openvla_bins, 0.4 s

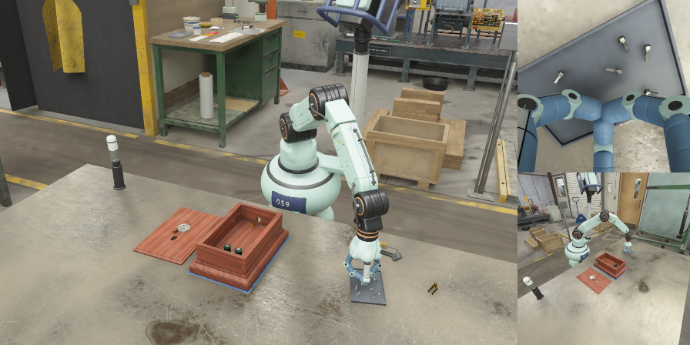R 302 316 1355, 0 92 40, -90 17 -41, 1, tips 0 -10 132, 5 3 130, -8 4 132. Base. Camera 907, 2 -89 -45

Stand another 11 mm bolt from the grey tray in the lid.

92 73 134 140 117 126 0 128 130 127 125 126 125 131 126 126 128 128 128
